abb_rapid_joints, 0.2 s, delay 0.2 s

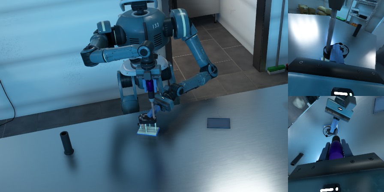R joints 97 18 -81 77 -85 102 -100, 510 -58 249, 0 0 -100, 34 94 0, 35. L joints 27 23 -53 102 -145 21 0, 493 -72 95, 56 -80 -19, -82 -57 0, 0. Torso joints 337. Base. Camera 1921 -258 1130, -84 10 -54, 18 98 -10
T_ROB_R: MoveAbsJ [97.2,17.7,-81.4,77.2,-85.5,101.8,-99.5], vmax, fine, tool0;
T_ROB_R: g_MoveTo 35.0;
T_ROB_L: MoveAbsJ [27.3,22.6,-53.4,102.5,-144.7,20.9,0.2], vmax, fine, tool0;
T_ROB_L: g_MoveTo 0.0;
Set_torso [337.0];
Set_base [0.0,0.0,0.0];

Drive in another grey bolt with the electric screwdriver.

T_ROB_R: MoveAbsJ [103.5,21.0,-88.6,76.5,-76.6,102.7,-103.1], vmax, fine, tool0;
T_ROB_R: g_MoveTo 0.0;
T_ROB_L: MoveAbsJ [27.4,22.6,-53.4,102.5,-144.7,21.9,0.4], vmax, fine, tool0;
Set_torso [334.5];
Set_base [0.1,-0.1,0.0];
